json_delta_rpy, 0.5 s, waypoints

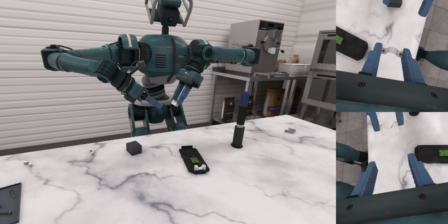R 398 -188 181, 0 81 -58, 100 1 1, 53. L 402 -99 190, 0 -49 -87, -100 -4 2, 34. Base. Camera 1050 -436 373, -86 40 -31, 41 91 4

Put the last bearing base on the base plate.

{"right": {"position": {"x": -11.9, "y": -104.3, "z": -47.7}, "rotation": {"roll": -23.7, "pitch": -1.7, "yaw": 2.7}, "grip": 0.46}, "left": {"position": {"x": 30.9, "y": 11.1, "z": -44.4}, "rotation": {"roll": 14.5, "pitch": 8.4, "yaw": 29.6}, "grip": 0.00}, "base": {"forward": 0.0, "left": 0.1, "turn_left": 0.0}}
